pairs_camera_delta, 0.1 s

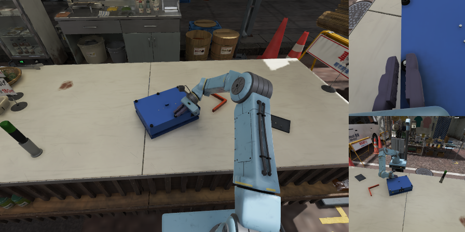R 11 -19 823, -76 65 -6, -56 -59 58, 11. Base. Camera 688, 0 -70 -72

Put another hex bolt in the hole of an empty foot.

position x=+0 y=+0 z=+0 | base forward=+0 left=+0 turn_left=+0.0
